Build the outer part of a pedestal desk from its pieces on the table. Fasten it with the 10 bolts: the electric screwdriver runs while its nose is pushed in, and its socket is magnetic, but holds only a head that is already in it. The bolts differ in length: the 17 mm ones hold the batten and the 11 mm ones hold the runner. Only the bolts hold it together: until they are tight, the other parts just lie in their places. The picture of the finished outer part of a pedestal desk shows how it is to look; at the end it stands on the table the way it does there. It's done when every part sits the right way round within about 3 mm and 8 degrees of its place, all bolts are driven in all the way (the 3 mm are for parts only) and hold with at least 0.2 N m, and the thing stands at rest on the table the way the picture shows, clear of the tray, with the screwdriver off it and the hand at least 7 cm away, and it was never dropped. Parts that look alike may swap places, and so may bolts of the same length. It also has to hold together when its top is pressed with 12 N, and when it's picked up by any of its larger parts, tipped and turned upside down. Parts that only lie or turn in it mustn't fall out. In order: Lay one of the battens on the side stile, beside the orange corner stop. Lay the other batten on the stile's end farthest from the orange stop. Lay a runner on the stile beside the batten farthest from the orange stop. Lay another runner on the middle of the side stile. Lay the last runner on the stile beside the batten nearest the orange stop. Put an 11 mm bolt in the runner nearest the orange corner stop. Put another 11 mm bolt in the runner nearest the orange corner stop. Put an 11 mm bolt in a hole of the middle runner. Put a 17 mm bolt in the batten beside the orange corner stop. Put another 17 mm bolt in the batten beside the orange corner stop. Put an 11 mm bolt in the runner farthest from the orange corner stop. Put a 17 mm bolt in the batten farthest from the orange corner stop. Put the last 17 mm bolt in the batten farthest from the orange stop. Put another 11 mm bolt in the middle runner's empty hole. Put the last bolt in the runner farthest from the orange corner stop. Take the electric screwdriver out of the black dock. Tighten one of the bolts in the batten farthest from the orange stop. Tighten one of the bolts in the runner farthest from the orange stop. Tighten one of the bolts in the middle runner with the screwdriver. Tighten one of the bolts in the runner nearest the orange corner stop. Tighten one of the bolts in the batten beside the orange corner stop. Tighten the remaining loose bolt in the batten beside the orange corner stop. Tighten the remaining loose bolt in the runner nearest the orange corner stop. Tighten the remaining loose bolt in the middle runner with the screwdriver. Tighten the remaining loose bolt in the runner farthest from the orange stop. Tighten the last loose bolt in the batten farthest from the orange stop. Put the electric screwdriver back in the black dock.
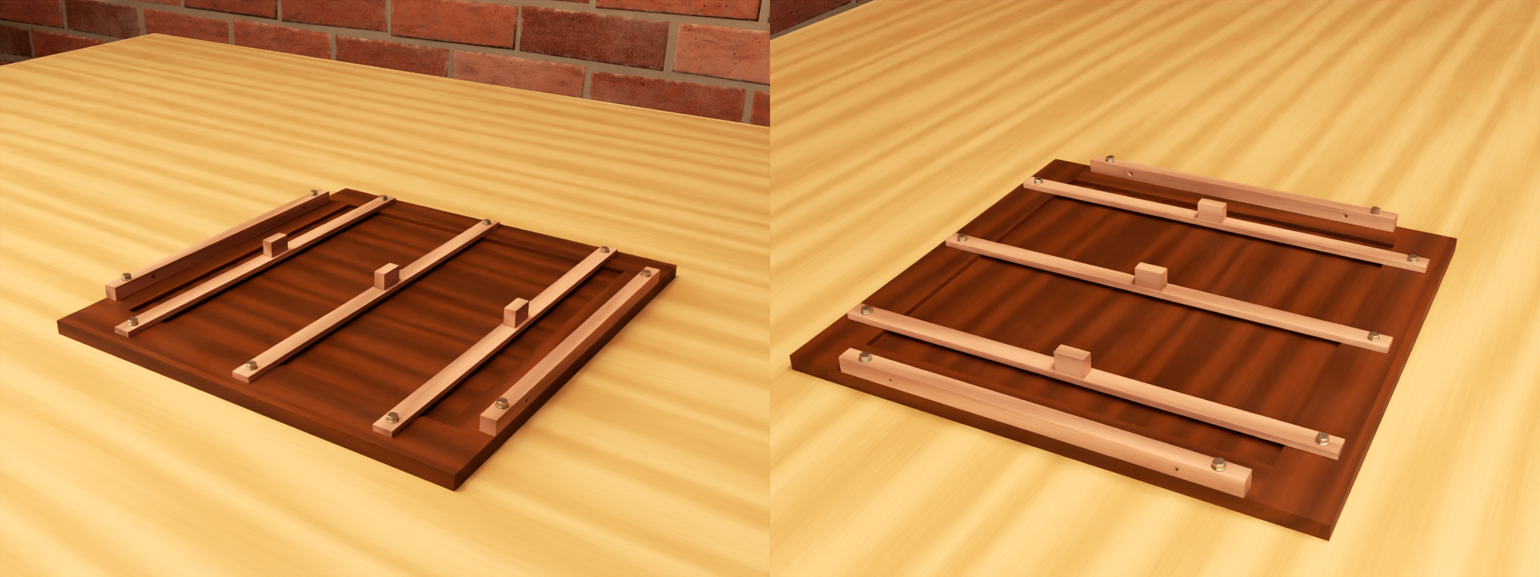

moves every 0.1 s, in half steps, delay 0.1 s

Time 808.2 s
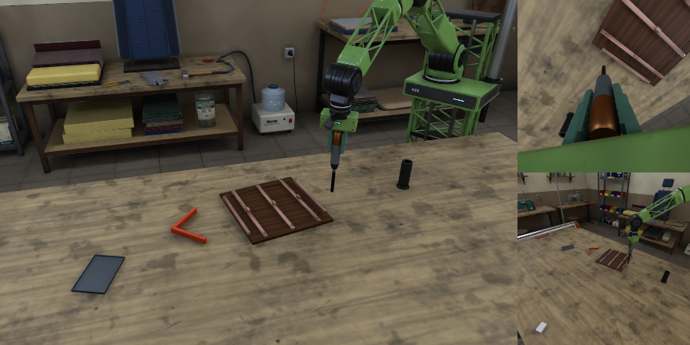C530 R557665561499600500406499533030e623546641

R485530489
R495518497500502500500
hold
hold
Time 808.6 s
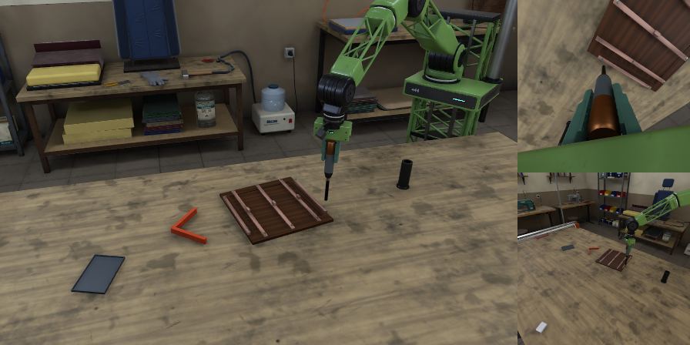C530 R554671559499600500407499537030e619554638

hold
hold
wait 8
R498496494
R495494488
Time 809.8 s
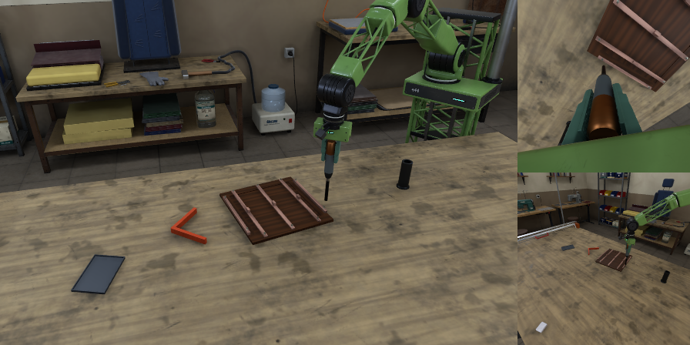C530 R554671559499600500407499536030e619554638

R492492485
R494492487
R496496493
hold
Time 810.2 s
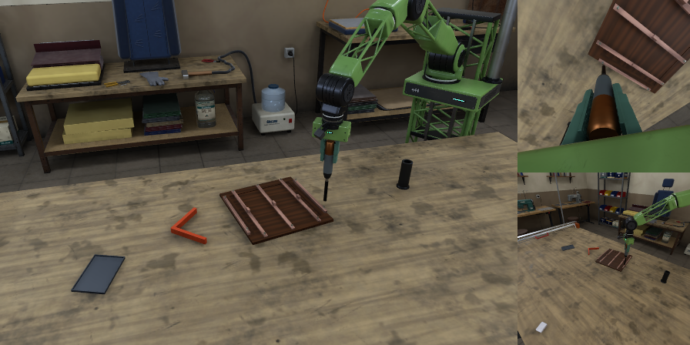C530 R553670557499600500407499536030e619556637

R499498498
hold
hold
hold
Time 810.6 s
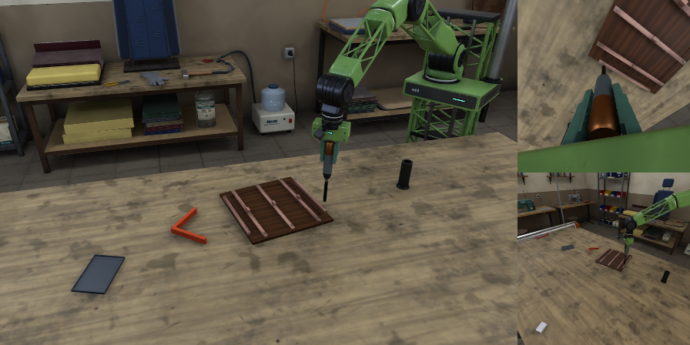C530 R552670556499600500407499536030e619557637

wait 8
R502502499
R499510493
R498514489
R499514493
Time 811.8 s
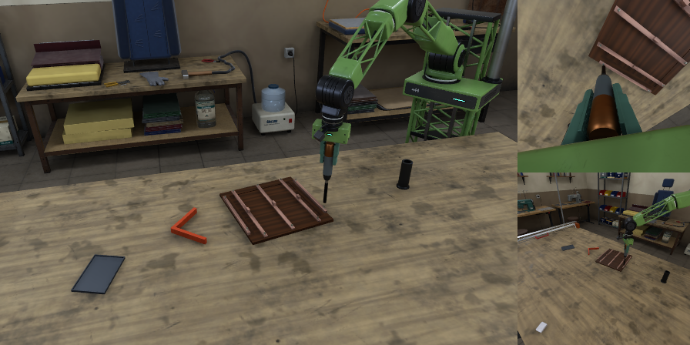C530 R552672555499600500407499536030e619558636

R502508499
R500506500499500498500
R500510500
R498510501
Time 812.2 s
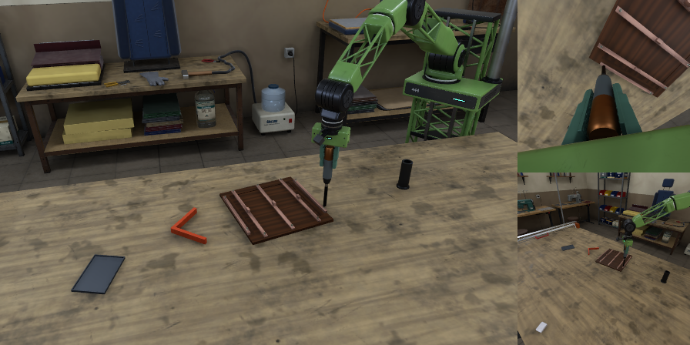C530 R552674554500600499407500536030e618560636

R500508500
R500510500
R500510500
hold
